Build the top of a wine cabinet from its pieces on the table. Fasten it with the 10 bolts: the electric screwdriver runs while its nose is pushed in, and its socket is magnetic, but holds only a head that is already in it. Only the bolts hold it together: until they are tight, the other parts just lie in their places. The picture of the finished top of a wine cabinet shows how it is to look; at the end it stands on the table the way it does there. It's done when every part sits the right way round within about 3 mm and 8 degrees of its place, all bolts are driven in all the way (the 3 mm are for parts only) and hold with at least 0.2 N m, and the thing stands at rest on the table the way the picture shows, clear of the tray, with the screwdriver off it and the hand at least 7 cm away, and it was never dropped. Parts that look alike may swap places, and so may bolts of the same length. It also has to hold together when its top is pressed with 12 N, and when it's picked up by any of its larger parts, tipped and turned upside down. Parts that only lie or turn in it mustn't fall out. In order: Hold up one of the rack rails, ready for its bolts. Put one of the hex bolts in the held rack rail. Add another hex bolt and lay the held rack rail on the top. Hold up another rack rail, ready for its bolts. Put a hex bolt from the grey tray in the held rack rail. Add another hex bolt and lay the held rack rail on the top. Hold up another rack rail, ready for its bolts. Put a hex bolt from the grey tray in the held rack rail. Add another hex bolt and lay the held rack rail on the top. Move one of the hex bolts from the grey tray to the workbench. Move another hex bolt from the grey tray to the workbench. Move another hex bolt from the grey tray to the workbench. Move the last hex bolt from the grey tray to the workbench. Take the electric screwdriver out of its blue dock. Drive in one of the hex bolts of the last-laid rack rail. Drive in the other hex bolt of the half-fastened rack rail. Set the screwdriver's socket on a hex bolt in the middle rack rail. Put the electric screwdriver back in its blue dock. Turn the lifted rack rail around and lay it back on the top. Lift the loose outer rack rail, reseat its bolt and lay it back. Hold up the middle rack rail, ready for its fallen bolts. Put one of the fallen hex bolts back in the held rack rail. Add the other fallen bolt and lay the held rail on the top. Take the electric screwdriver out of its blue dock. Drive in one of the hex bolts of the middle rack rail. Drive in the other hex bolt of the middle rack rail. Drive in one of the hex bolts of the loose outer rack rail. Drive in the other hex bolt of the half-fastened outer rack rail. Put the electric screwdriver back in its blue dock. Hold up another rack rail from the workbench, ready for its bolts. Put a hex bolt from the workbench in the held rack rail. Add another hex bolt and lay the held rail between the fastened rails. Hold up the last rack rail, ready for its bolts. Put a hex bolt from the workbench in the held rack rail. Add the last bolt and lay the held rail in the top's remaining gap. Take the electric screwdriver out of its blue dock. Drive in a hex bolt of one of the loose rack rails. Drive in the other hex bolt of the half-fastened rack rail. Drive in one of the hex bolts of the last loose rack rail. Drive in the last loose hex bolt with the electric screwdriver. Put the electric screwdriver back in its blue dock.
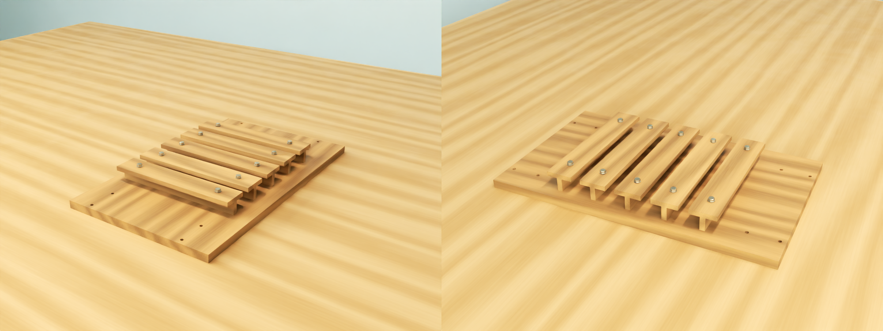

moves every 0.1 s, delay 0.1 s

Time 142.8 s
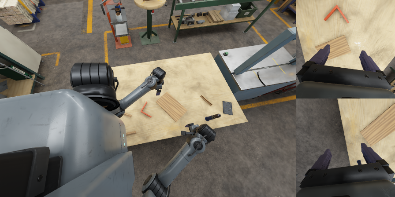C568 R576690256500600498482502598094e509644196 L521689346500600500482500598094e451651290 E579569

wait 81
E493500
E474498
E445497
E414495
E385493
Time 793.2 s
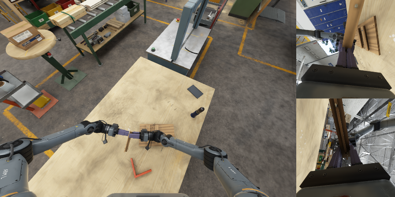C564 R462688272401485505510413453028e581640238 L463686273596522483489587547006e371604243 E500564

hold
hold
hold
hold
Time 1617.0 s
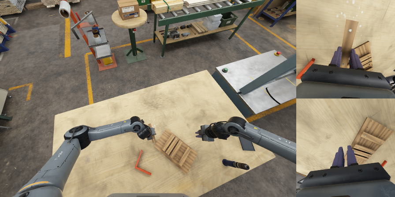C564 R592694270493600502486501401014e642581227 L503712272518598504594482529028e418627261 E500564

R511500503500502494500 L475500501497498514500e515492514
L487501499498499508500
L495501500
R500500500
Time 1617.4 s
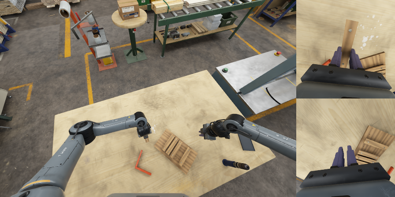C564 R597694271500600501484501401014e641581228 L493712272500600500595500532028e422625264 E500564

hold
hold
B500500497
B500500490
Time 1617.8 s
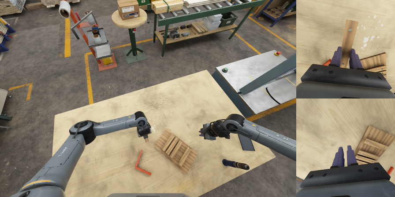C564 R597694271500600501484501401014e642581228 L493712272500600500595500532028e422625265 E500564

B500500480
B499499470
B499499462
B499499454
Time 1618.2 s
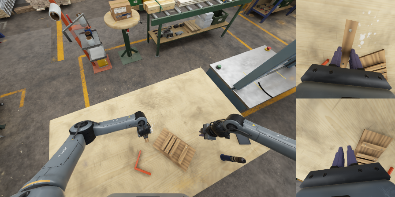C564 R607691272500600501482501402014e651578228 L503709274500600500595500531028e432622268 E500564

L500499500500500501500 B499499447
B499499440
B499499434
B499499429
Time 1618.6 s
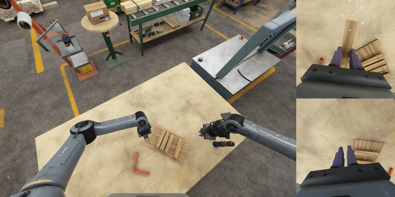C564 R602695266501600501479501402014e644581220 L498713272499600500596501527028e428625268 E500564

B498499425
B498499423
B499499421
B499499420
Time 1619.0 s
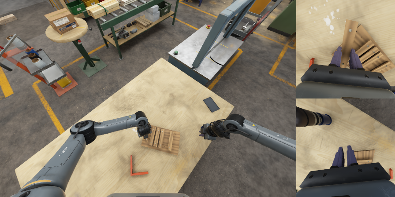C563 R602694267500600501478501402014e644581222 L498712275499600500596501526028e428625271 E500564

B498499421
B498498424
B499498426
B499499430
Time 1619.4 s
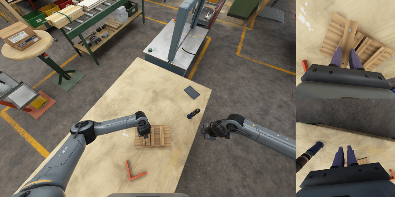C564 R599696264500600501477501403014e641583218 L496715272499600500597501526028e425627270 E500564

B499500435
B499499441
B499499448
B499499455
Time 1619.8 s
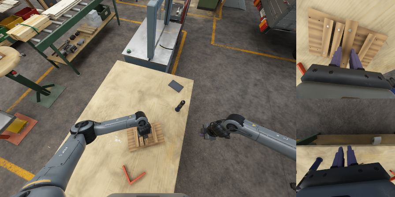C564 R600693272500600501480501402014e643580228 L496712277499600500596501529028e426624272 E500564

B499499463
B499500472
B500500481
B500500491
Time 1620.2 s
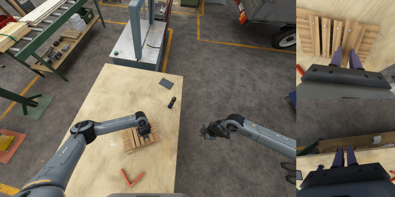C564 R599694271500600501483501401014e643580228 L495712273499600500595501532028e425624266 E500564

hold
hold
hold
hold
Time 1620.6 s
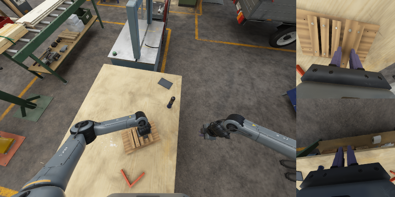C564 R593695276500600501484501401014e638582233 L489713276499600500595501533028e419625268 E500564

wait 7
L500501498501500500500e501498502
L500504497501499501500
L500508497501499501500e502498503
L499512496
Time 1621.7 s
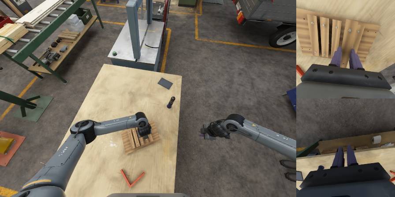C564 R593695276500600501484501401014e638582233 L489714275499600501594501534028e420625269 E500564

L499514498501500500500
L500513499
L500509500
L500505500
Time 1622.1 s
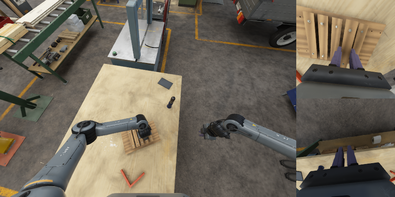C564 R593695276500600501484501401014e638581233 L489720274498600502594501534028e420626268 E500564

L500502500
L500501500
hold
hold
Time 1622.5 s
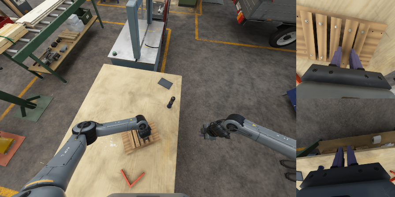C564 R593695276500600501484501401014e638581233 L489721275498600502594501534028e420626268 E500564

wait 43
L500501501
L501503502501499498500
L501504502501499497500
L499505501501500496500
L500505501502500495500
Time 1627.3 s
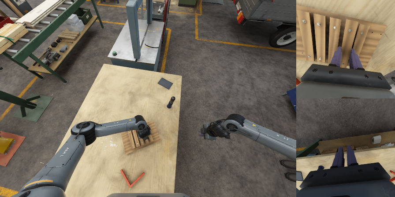C564 R594695276500600501484501401014e638581233 L489723275502600503594497534028e418627267 E500564

L500505500502500495500
L500504500501500496500
L500503500501500497500
L500503500
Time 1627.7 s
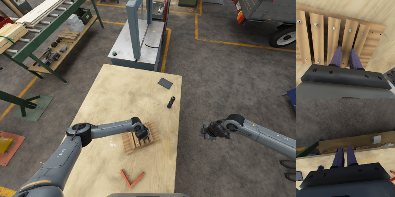C564 R593695276500600501484501401014e638581233 L489724275508600505594491534028e414627265 E500564

hold
L500501500
L499501500500500501500
L498501499
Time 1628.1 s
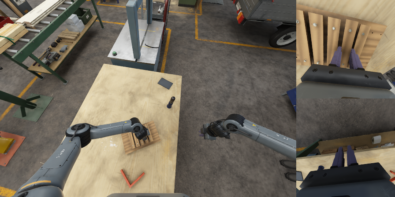C564 R593695276500600501484501401014e638581233 L489725275508600506594491534028e414627265 E500564

L499500499499500502500
L499501500498500504500
L500501500498500506500
L500502500498500506500
